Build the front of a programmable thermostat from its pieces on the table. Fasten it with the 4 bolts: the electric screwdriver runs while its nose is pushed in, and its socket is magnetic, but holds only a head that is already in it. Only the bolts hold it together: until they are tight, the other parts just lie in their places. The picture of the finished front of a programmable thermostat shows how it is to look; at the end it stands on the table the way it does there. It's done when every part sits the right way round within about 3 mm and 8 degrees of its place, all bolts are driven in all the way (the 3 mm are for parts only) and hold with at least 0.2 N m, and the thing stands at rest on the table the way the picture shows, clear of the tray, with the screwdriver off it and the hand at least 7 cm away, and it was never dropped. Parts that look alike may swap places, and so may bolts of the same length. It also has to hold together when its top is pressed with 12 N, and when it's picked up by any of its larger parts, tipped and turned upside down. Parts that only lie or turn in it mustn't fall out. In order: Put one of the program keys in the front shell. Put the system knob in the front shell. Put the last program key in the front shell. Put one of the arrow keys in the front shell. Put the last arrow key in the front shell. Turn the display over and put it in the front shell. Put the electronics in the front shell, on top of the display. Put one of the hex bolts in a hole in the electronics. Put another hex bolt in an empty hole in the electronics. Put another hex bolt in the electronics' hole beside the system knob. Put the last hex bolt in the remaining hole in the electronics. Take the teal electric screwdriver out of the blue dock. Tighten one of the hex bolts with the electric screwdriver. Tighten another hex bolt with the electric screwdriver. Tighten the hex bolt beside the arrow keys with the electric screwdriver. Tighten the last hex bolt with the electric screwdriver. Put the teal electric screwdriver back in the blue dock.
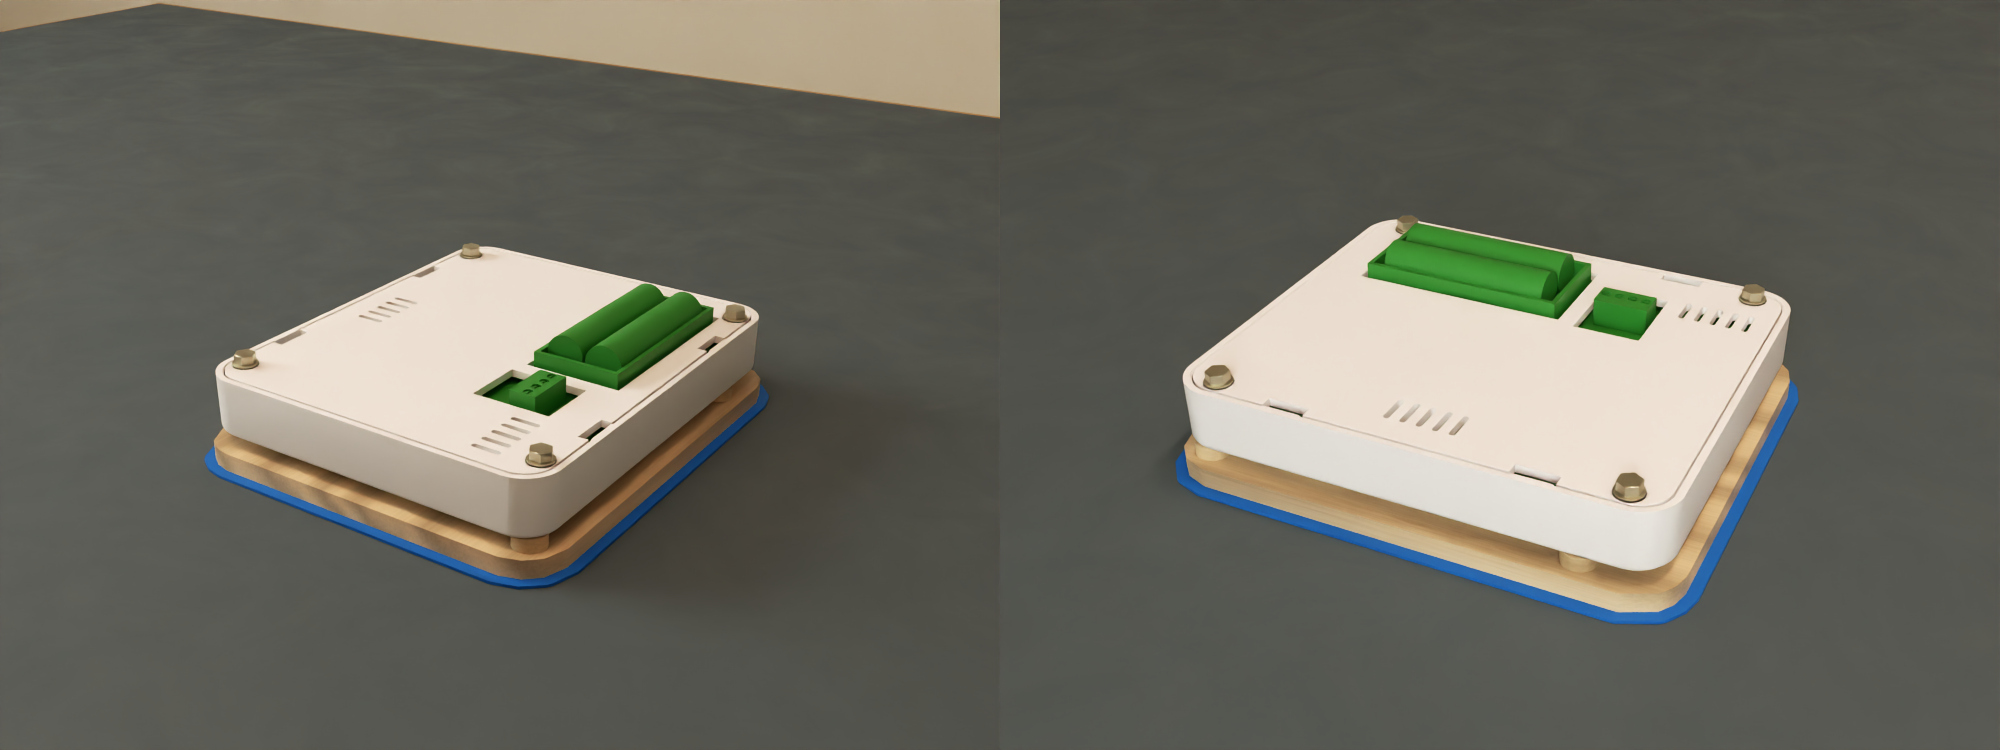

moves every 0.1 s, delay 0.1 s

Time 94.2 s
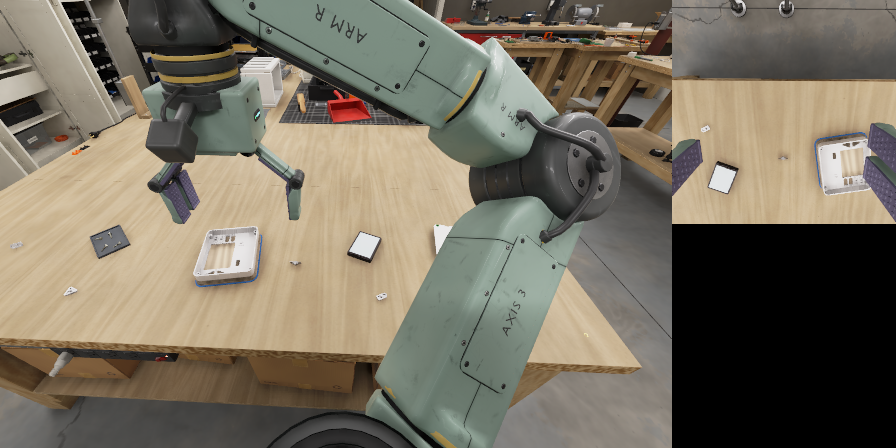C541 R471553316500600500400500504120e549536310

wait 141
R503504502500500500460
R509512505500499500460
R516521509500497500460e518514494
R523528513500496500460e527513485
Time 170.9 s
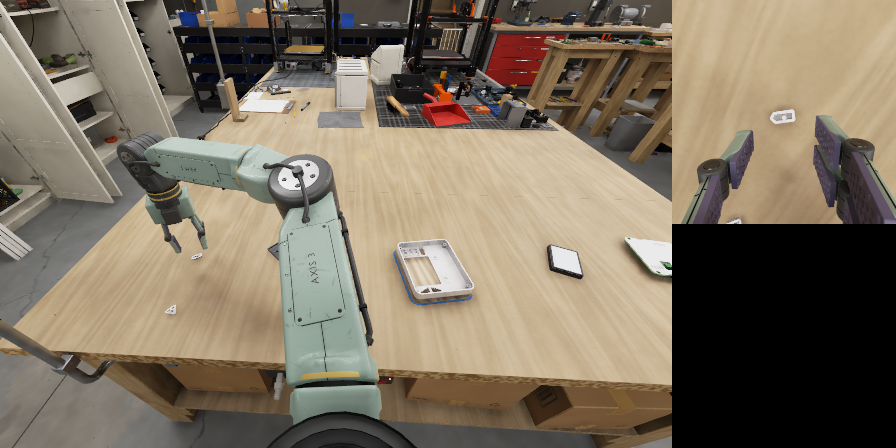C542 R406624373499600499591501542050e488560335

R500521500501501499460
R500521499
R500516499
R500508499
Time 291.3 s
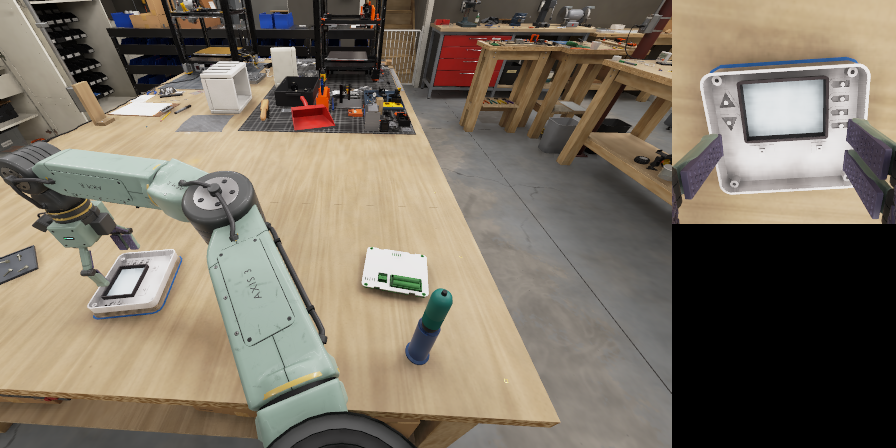C541 R376620353500600501498499600091e461563327

R549501501499529500500
R553501501499531500500
R554500500499532500500
R555500500499532500500
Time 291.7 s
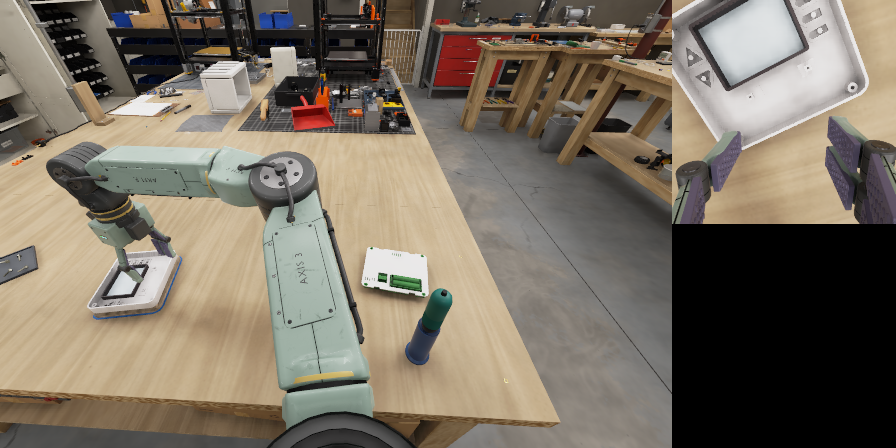C542 R397620353500600500540500592070e482558334

R554500500499531499500
R554500500499531499500
R554500500499531500500
R553500501499531500500
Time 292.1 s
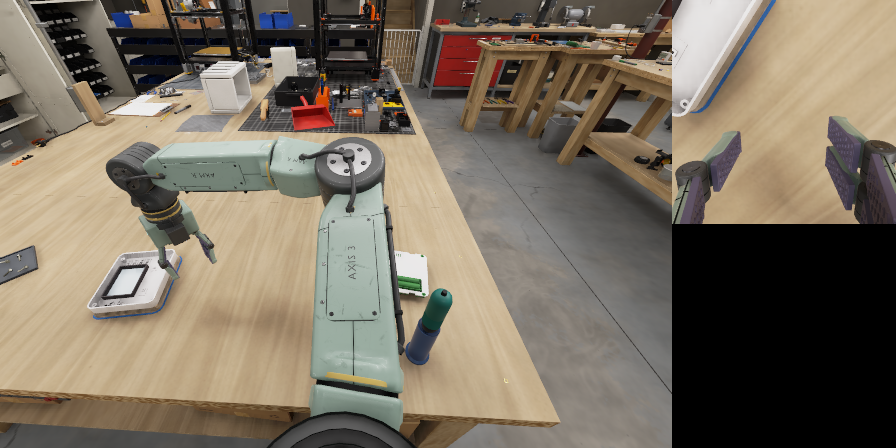C542 R419620353500600500576500565070e505553334

R554500501499532499500e548492488
R554499501499532499500e549504489
R554499502499532500500
R554499502500532500500e547499481
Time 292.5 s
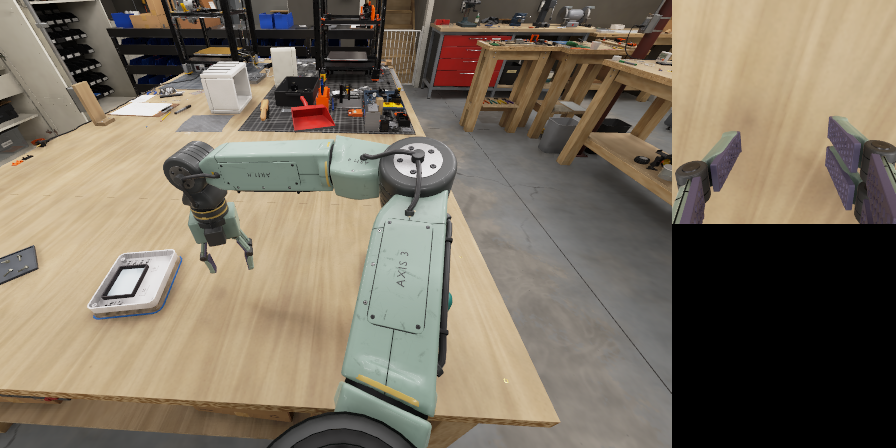C541 R442620353500600500597501523070e526551330

R552499501500530499500
R553499501499531499500e542500477
R553500501499531500500e543509476
R554500499500532500500
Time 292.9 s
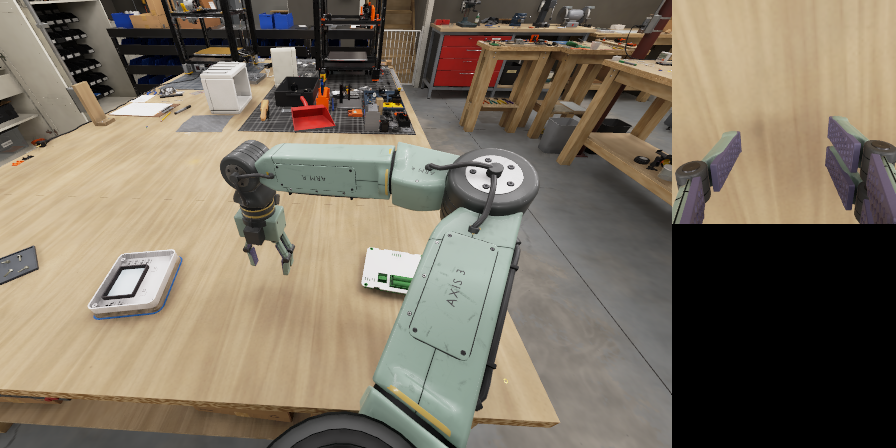C541 R465620354499600500597501477070e546551321

R553501499500531499500
R552500501499530499500e532496469
R552501502499531500500
R554500501500531500500
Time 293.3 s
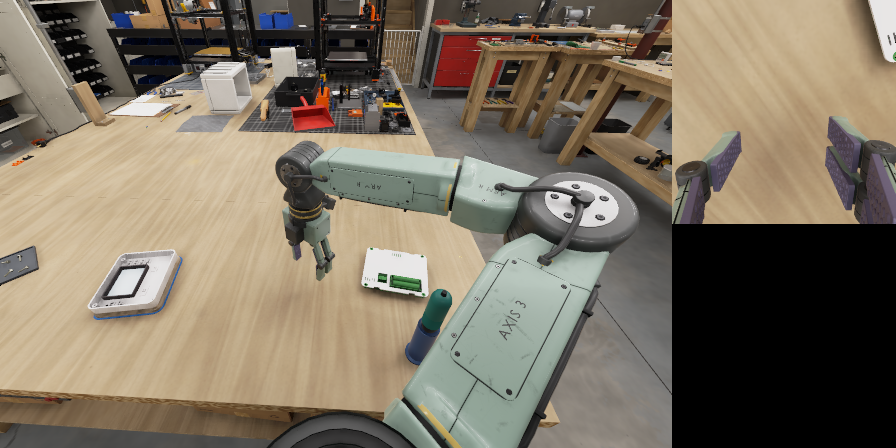C541 R488620354499600500577500436070e562552308

R554499500500531499500
R554499501500531499500e523504467
R552500501500531500500e523515471
R552501500499531500500
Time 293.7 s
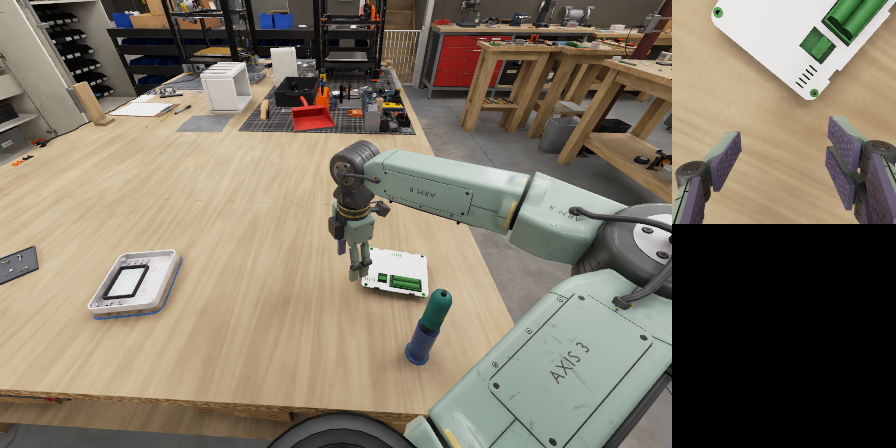C541 R510619355499600500540501408070e574550293

R552500500499531499500
R550500500500530499500
R546499501500527499500e509499476
R537499501500521499500
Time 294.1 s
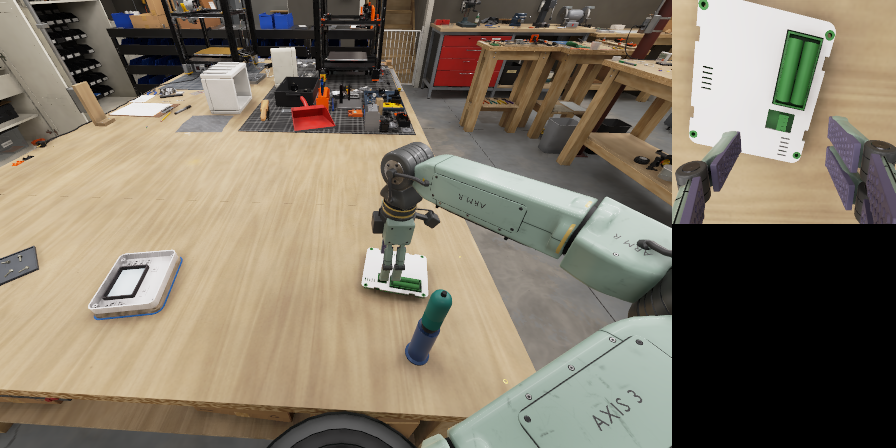C542 R532620355499600500495500400070e581553280

R522500501500513500500
R509500500
R502500500
R500500500500500499500
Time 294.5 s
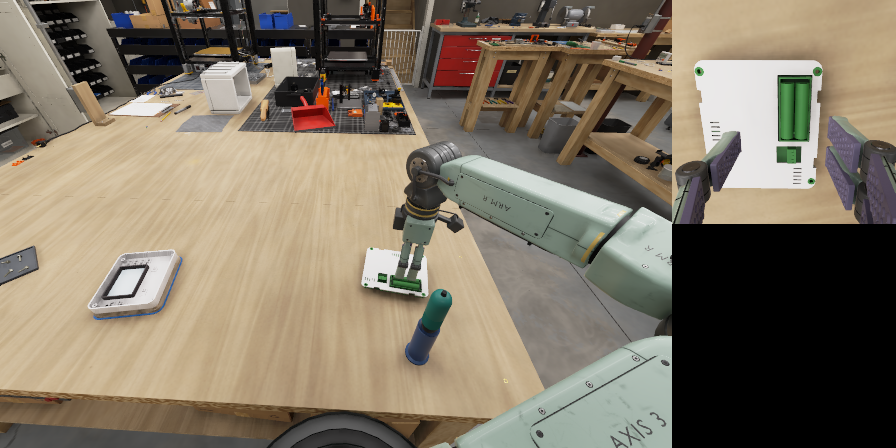C541 R540619355499600500479500402070e583553275

hold
hold
hold
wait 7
R501503499500500500472
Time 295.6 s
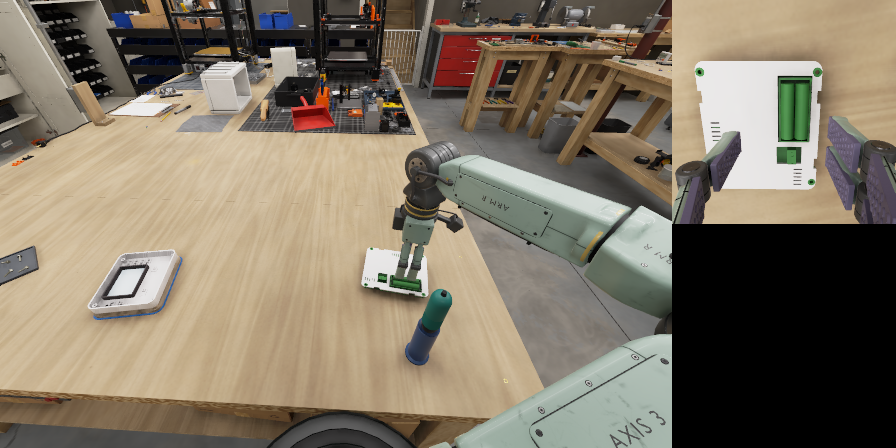C541 R540619355499600500479500402070e582552275

R503512494
R505519491499500500500
R504521492
R502520495
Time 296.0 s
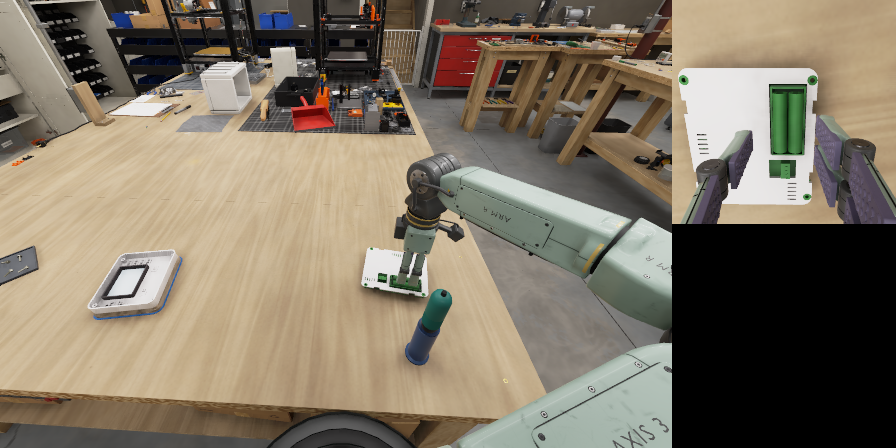C541 R541624353500600499479499402051e583554273

R501518498
R500515499
hold
hold
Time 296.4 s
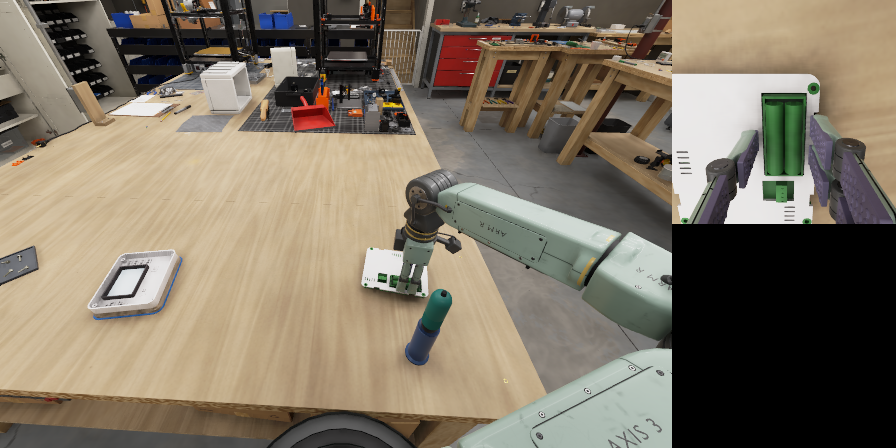C542 R542632352499600499479499402042e584557273

R500500500
hold
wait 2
R500501500
R500503500
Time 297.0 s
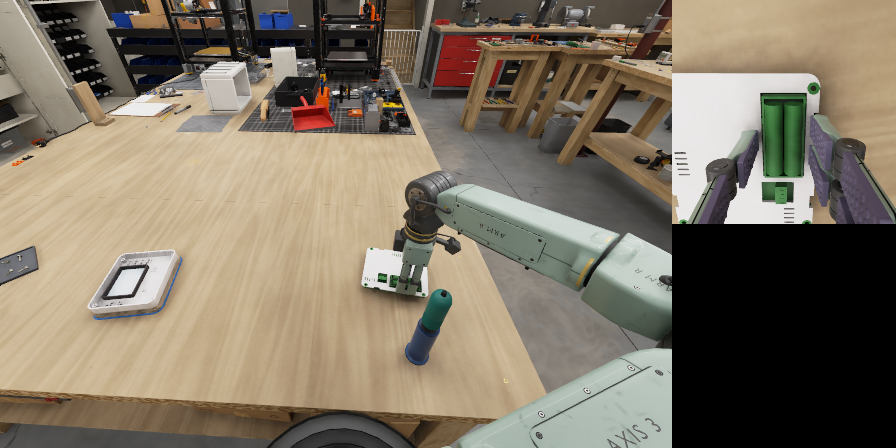C541 R542632352500600499479499402042e585558273

R500503500
R500502500
R500503500
R500503500500500500460
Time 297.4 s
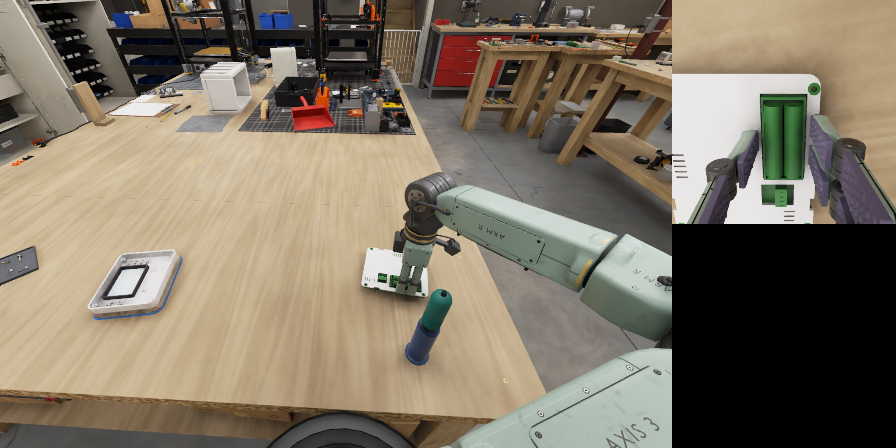C541 R542633352500600499479499402042e585558274

R500503500500500500490
R500503500500500500490
R500503500499500500490
R500503500499500500490
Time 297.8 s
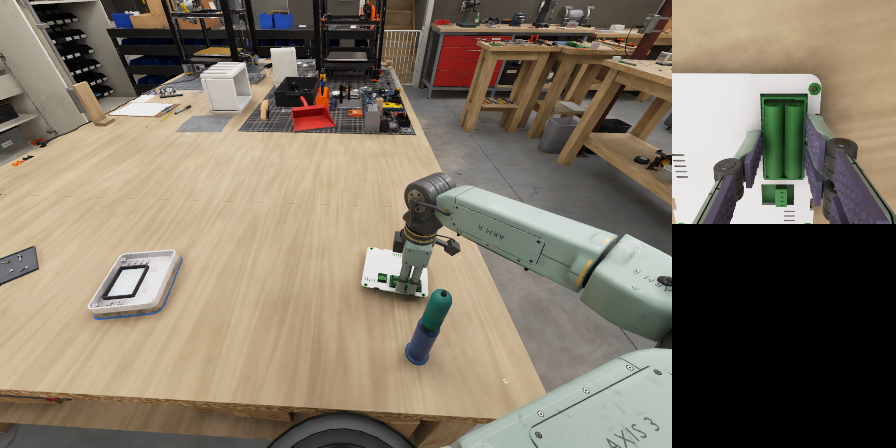C541 R542633352500600500479500402034e585558274

R500503500500500500490
hold
hold
hold
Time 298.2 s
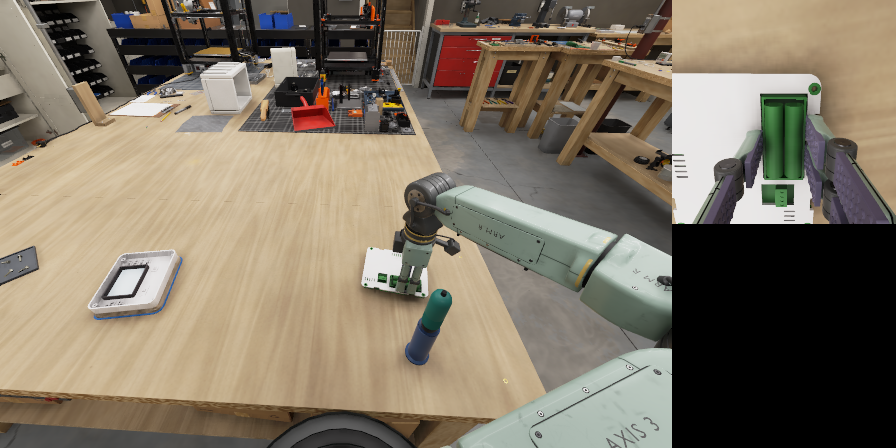C541 R542633352500600499479499402033e585558274

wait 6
R501498500
R501487500
R498472501500499500500
R492459501500497500500
R481461501501493500500
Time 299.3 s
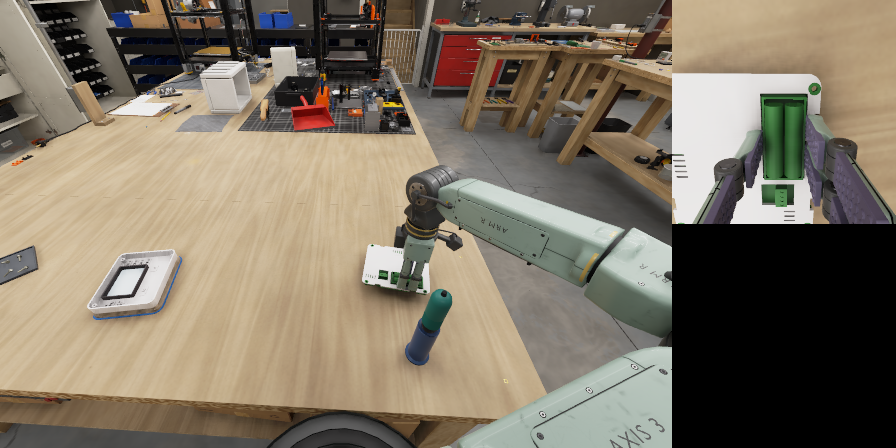C542 R542628352500600499480499402033e584555273

R466477502501488500500e493493515
R454492503500484500500
R448498504500482501500
R448499504500482501500
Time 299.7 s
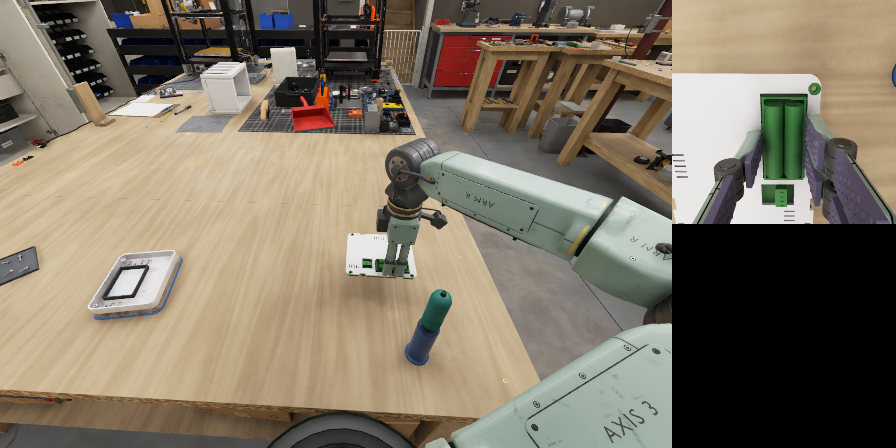C541 R529617353500600499496499400033e580551279

R447498504501482501500
R446498505501482501500
R447497504501482501500
R447497504500482500500
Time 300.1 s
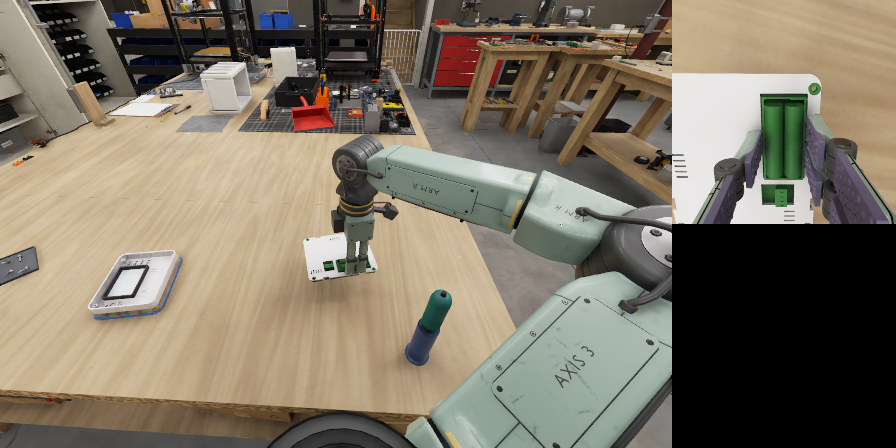C542 R506617354500600499522499403033e573550294

R448498503501482500500
R449499502501482501500e472505532
R449499502501482501500
R449499503500482501500
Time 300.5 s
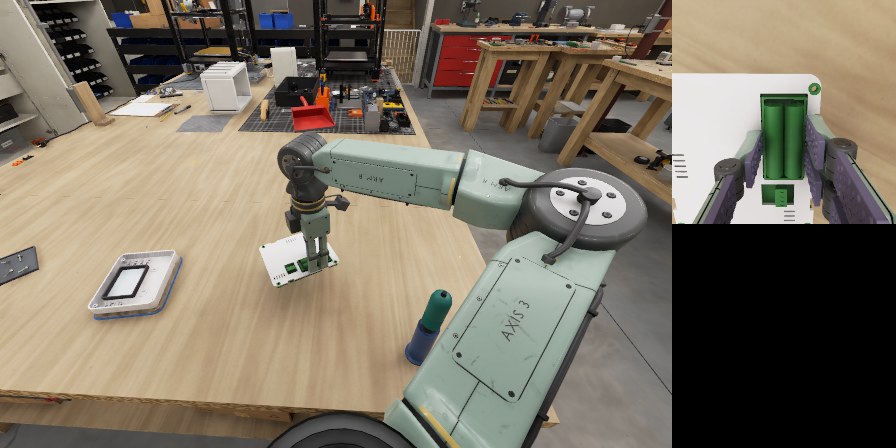C542 R484616355501600499547499412033e561550309

R450498504500482501500
R450498504501482501500
R448497503501482501500
R448497503501482501500
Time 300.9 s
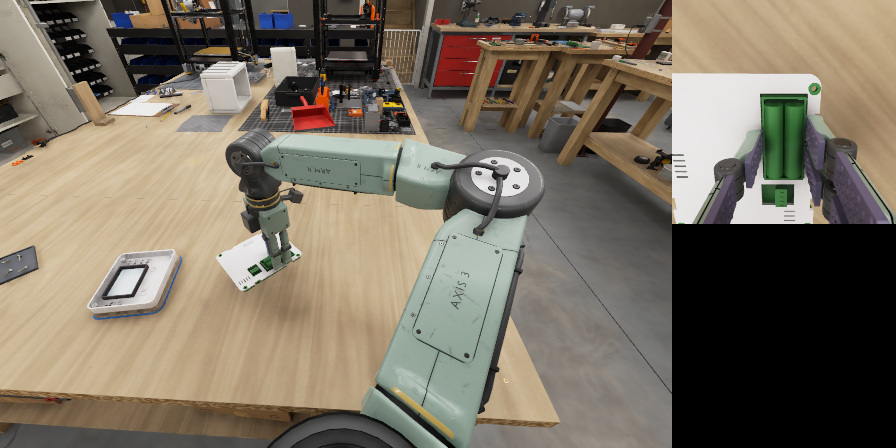C542 R462616357501600499570499428033e545551321

R448499503500482502500
R448501504500483501500
R447501505500482501500
R447500505501482501500
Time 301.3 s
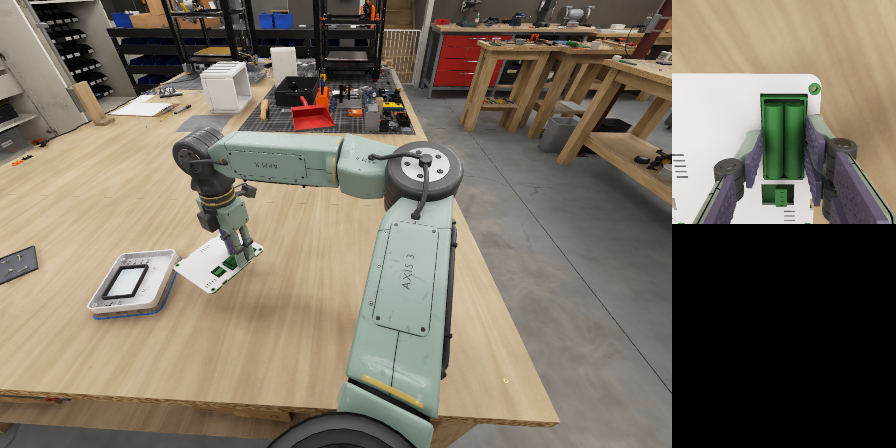C542 R440616358501600499586499449033e525553331

R449499504501483501500
R449499503501482501500
R449498504501482502500
R449498505500482502500
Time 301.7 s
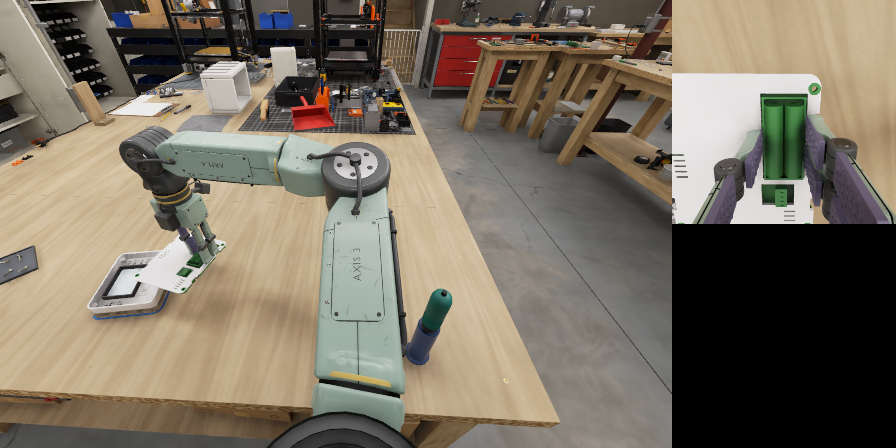C542 R418616360501600499596499473033e504556335

R448498506500482501500
R451500505501483501500
R456502503501484501500
R466506502501488501500
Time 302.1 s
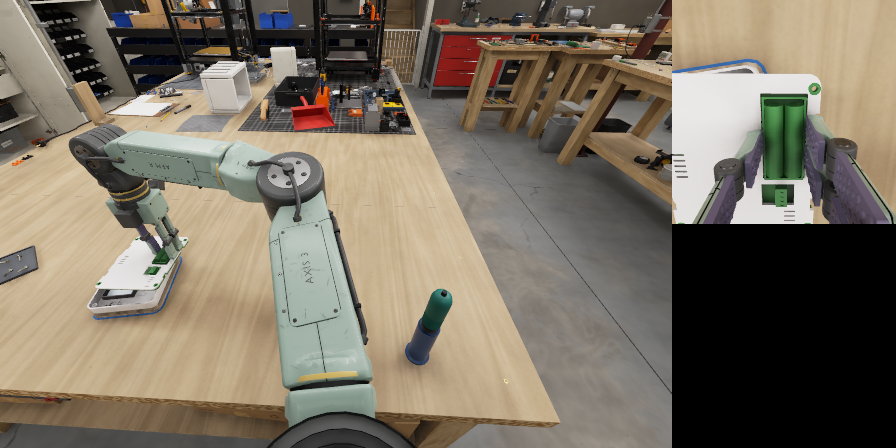C542 R399616361501600499600499497033e481559334

R479513502501493501500
R490519502
R498520501
R501514500500500501500
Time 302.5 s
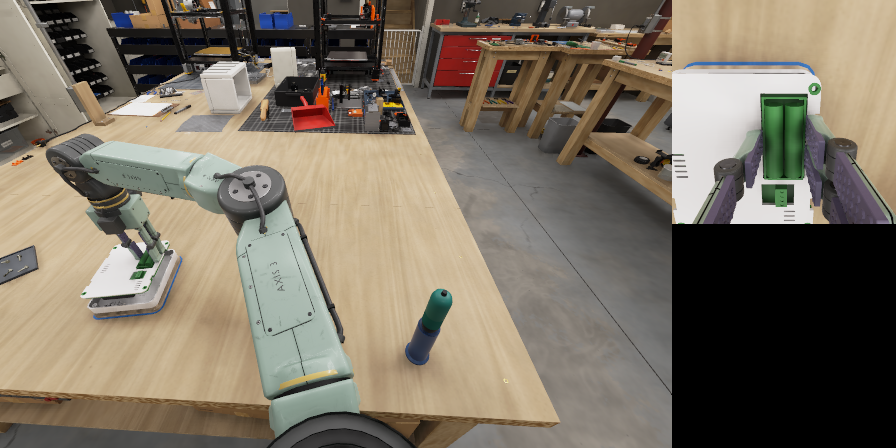C542 R386621362501600500599499512033e471563332

R501506500
R500501500
hold
hold
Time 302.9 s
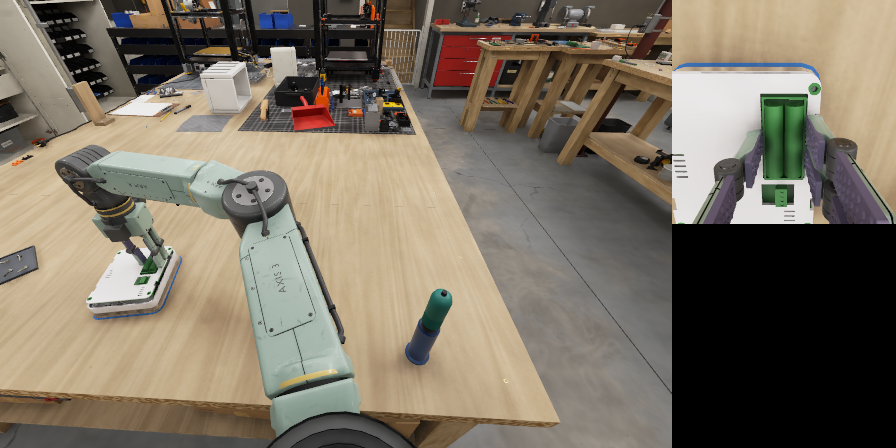C542 R386626362500600500599500512033e471565332

R500499500499500501500
hold
hold
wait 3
R500498499500500499500
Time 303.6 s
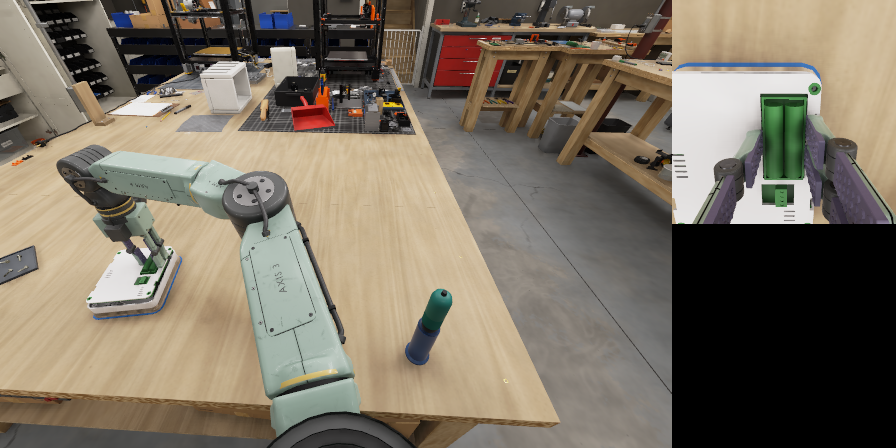C542 R386626362500600499599500512033e471565332

R501498497499500498500
R501499497499500498500
R501501499499500499500
R500502500
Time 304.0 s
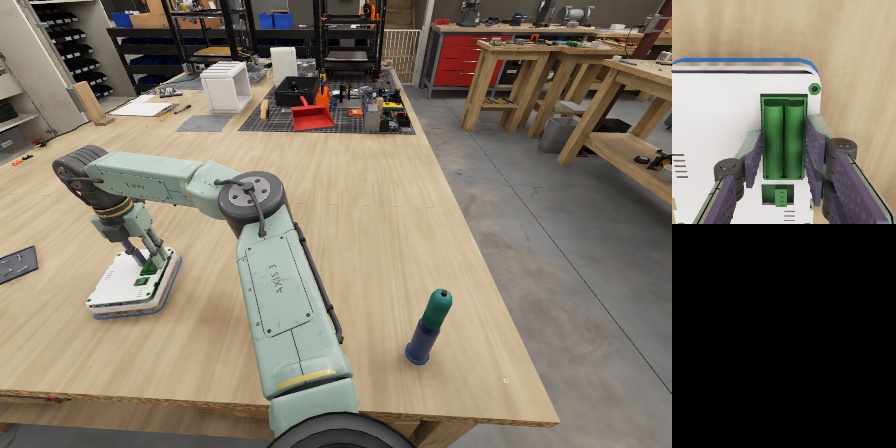C542 R386626361502600499599498512033e470565332

R499501501
R498500502
R498501502
hold
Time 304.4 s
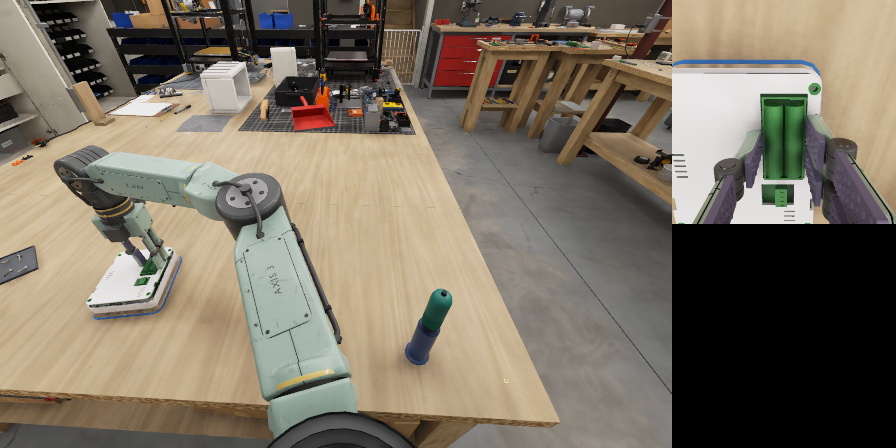C542 R386626362503600498599498512033e469566331

R500499500500500501500
R500499500500500502500
R502500500500500502500
R502500500500500502500
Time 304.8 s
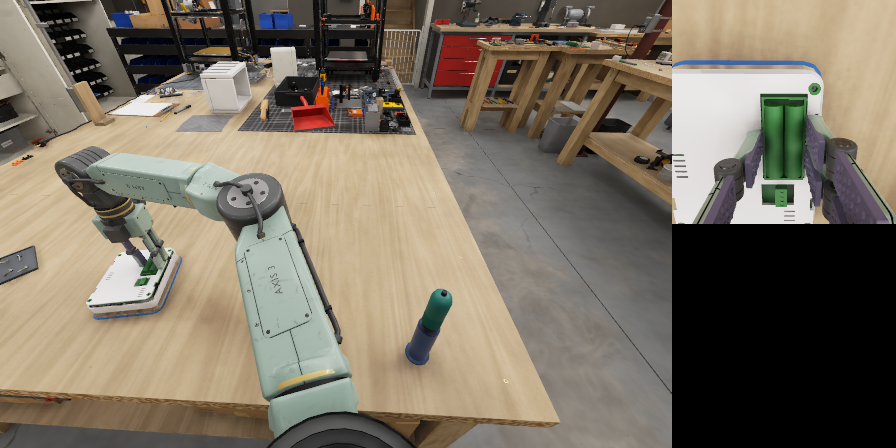C542 R386627362501600499599499512033e469566332

hold
R499500500
R499501500499500500500
R500502500498500500500
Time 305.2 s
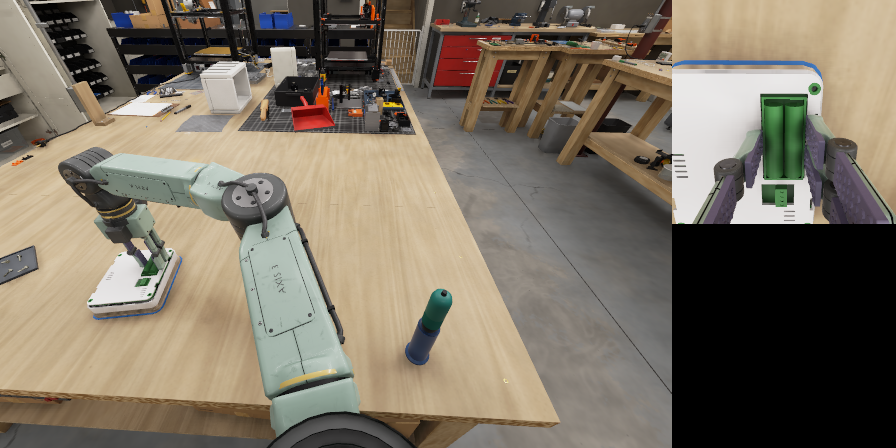C542 R386627362500600499599500512033e471566332

R502502500
R501501499
R499501499
hold
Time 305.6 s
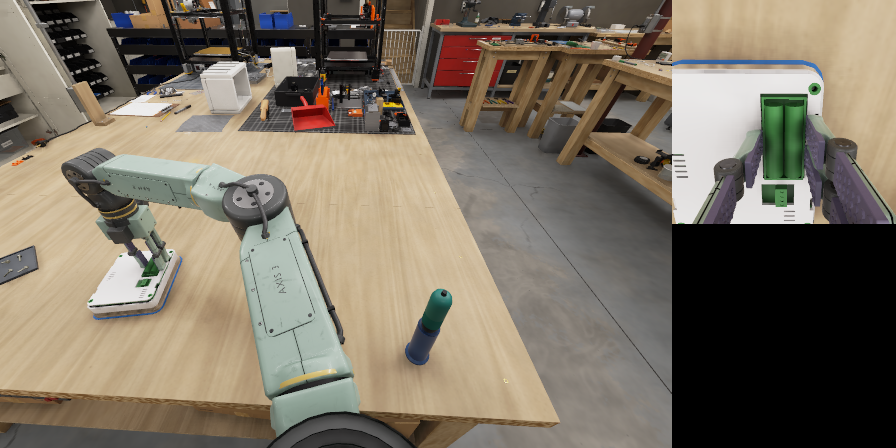C541 R386628362500600497599500512033e471567332

R501499500
hold
R499498500
R499498500
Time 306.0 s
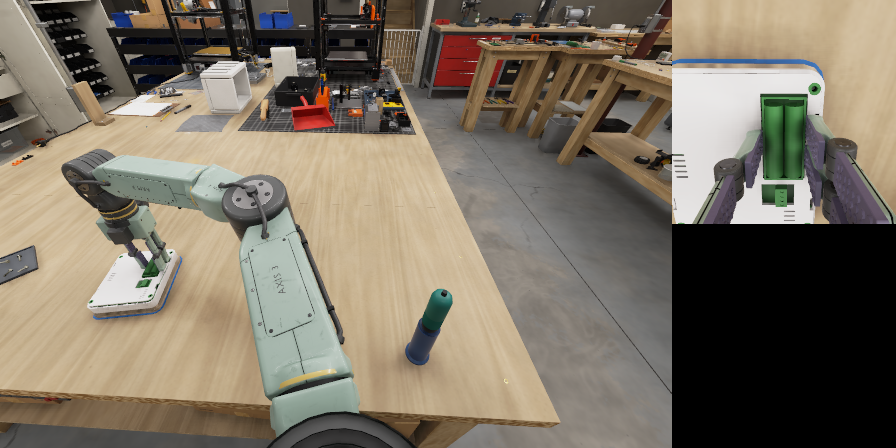C542 R386628362500600497599500512033e471567332

R501499500
R501499501
R499499501
hold
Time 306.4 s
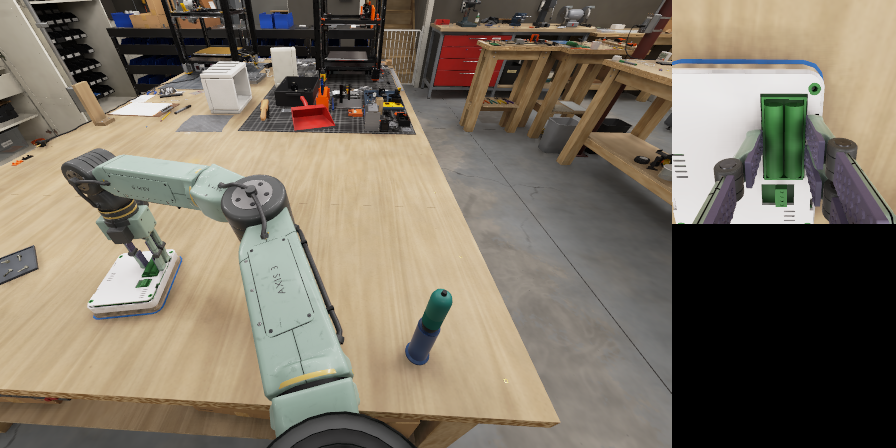C542 R386628362500600497599500512033e471567332

hold
R500499500
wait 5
R501499500
R501499499
R501499499501500500500
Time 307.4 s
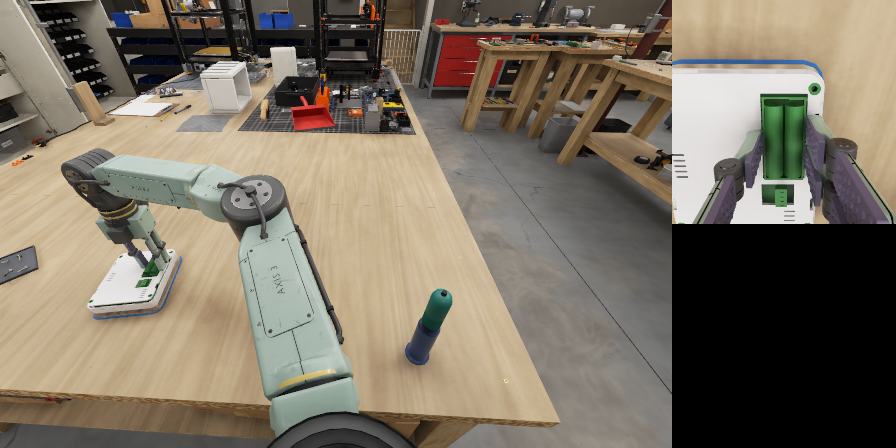C542 R386628362500600497599500512033e470567332

R500499499502500500500
hold
R501500501
R501500501500499500500
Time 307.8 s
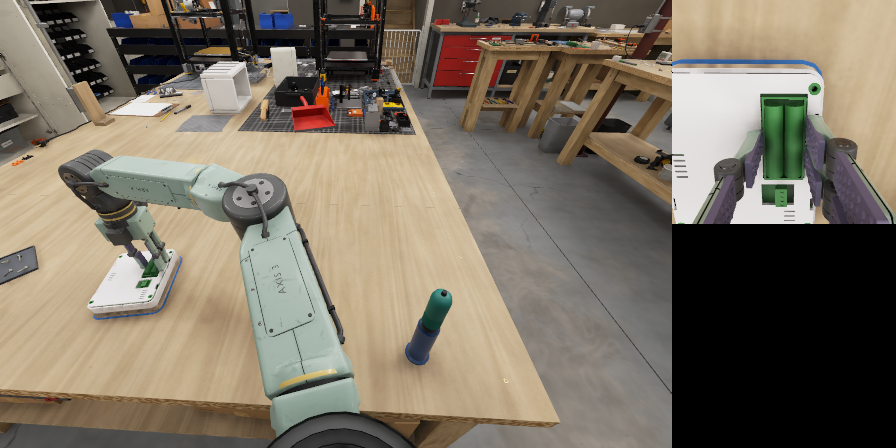C542 R386628361500600499599500512033e471567332

R501500501
hold
R500500501501500500500
R500500500501501500500
R499500500
R500500501
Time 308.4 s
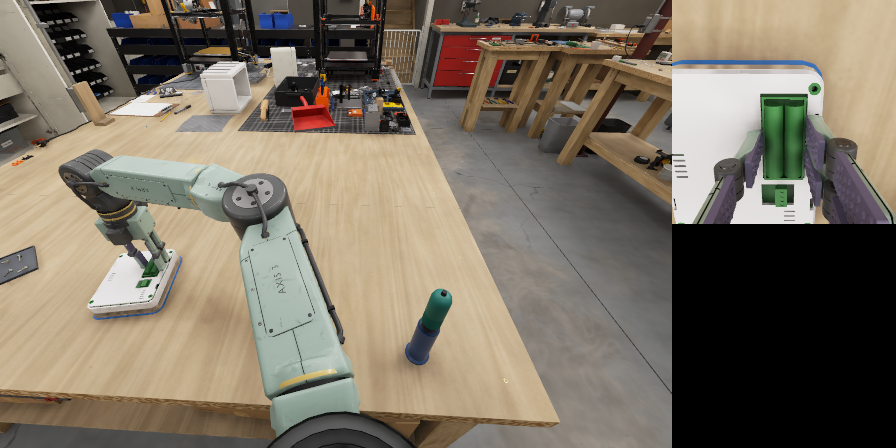C541 R386628362500600499599500512033e471567332

R501500501500499500500
hold
R500501500
R499501500501501501500
R500502500
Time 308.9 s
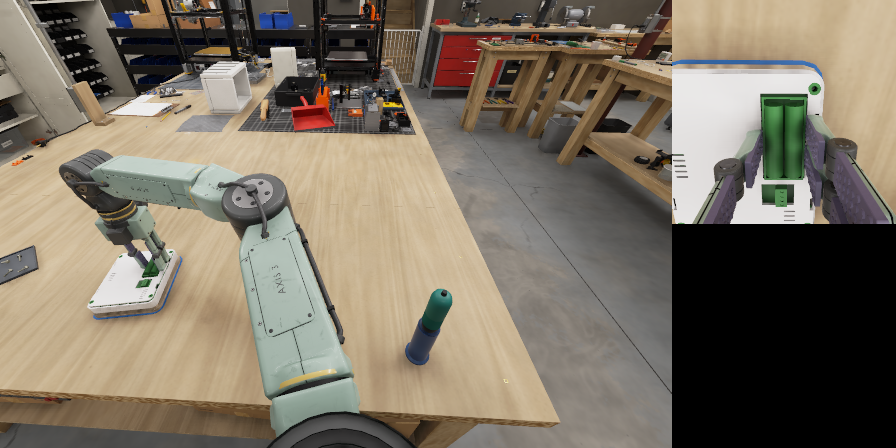C541 R386628362501600499599500512033e471567332

R500503500501500500500
R500504500
hold
R500505500
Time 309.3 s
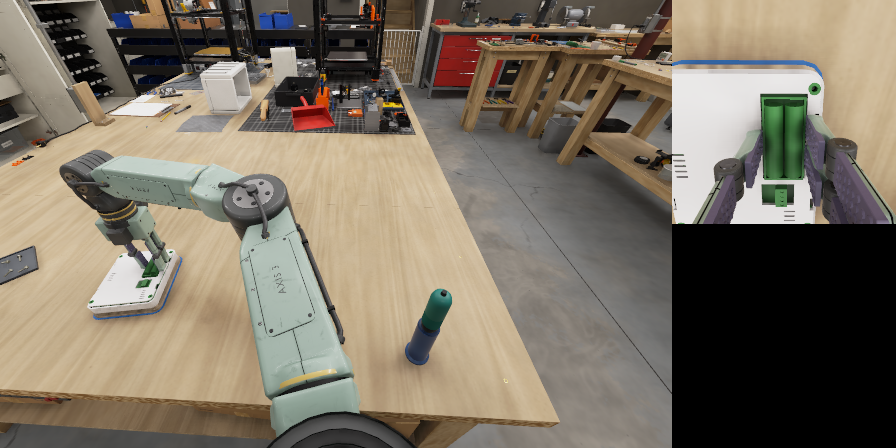C541 R386628362500600499599500512033e471567332

R500499500500500500500
hold
hold
hold
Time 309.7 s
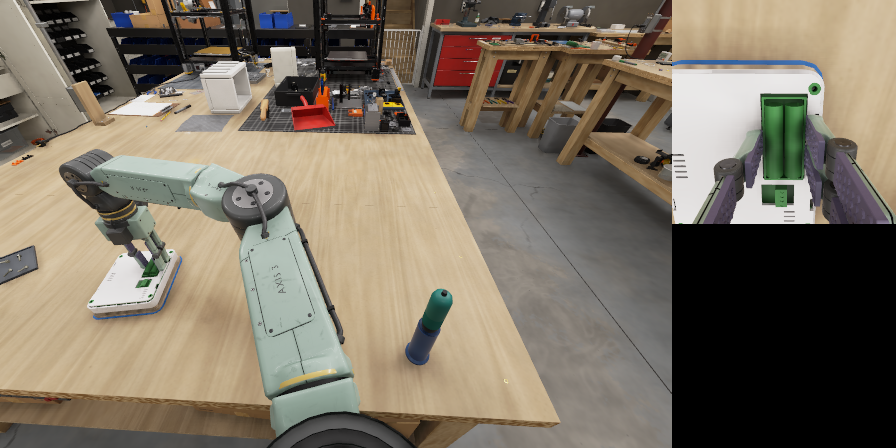C542 R386628362501600499599500512033e471567332

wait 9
R500498501499500500500
R500498500
R500498499500500500500
R500499498502500501500
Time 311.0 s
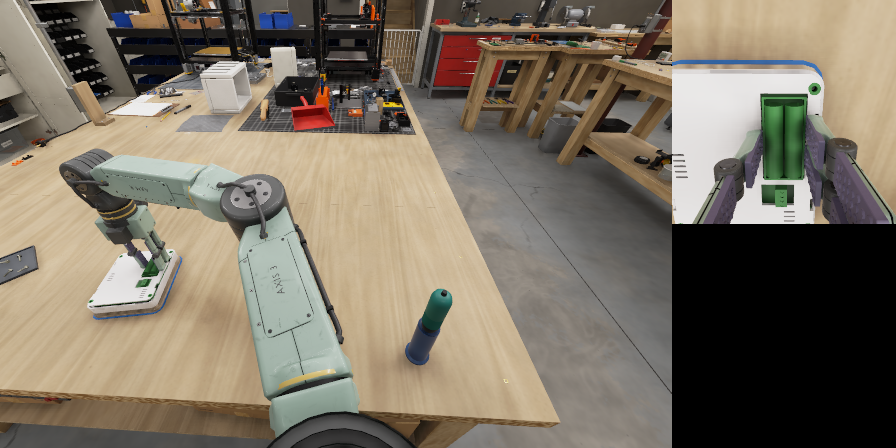C542 R386628362501600498599499512033e470567332

R500499499
hold
R499499500500501500500
R499499501
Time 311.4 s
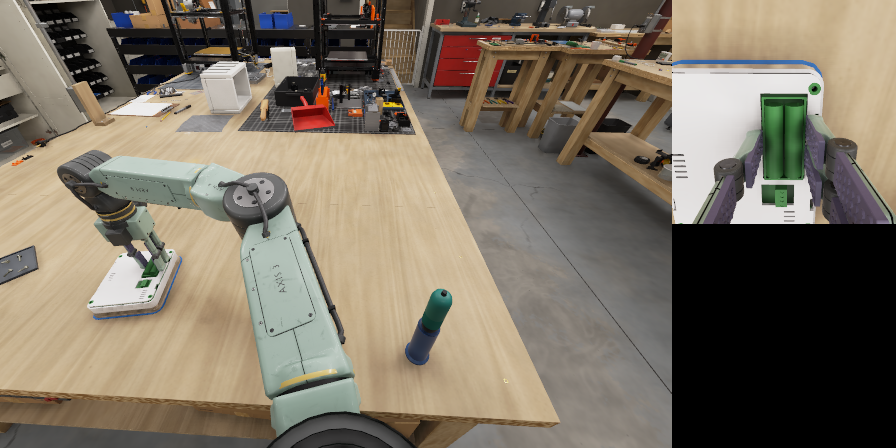C542 R386628361500600500599500512033e471566332

hold
R500499501500500501500
R501499501500499501500
hold
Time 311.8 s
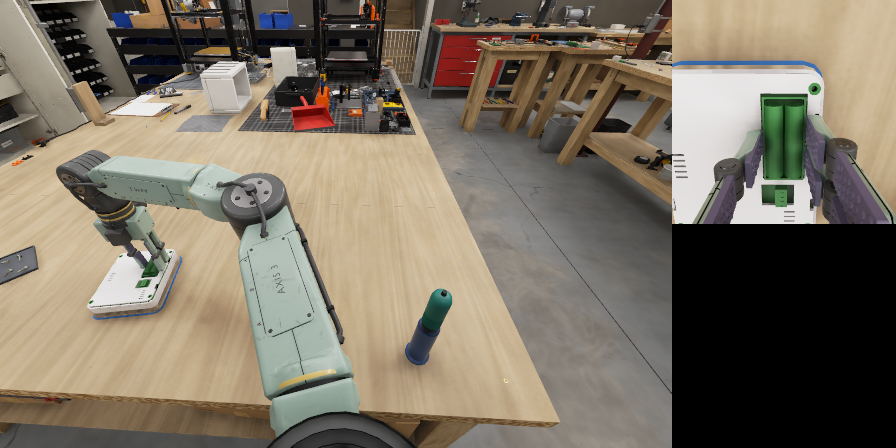C542 R386628362501600500599499512033e471566332

R501499501500499500500
R500499500500500500500
R499499500500501500500
R500499500
